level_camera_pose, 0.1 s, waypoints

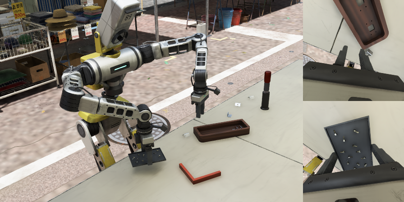R -74 857 1234, 0 100 0, 26 0 -96, 96. L 198 832 1542, 0 100 0, -53 0 -85, 33. Base. Camera 930, -3 43 90, 100 6 0
R481714558500600500526500404096 L549708635500600500447500415033 B500500500

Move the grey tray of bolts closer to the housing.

R483714562500600500552500414087 L550708635500600500448500415033
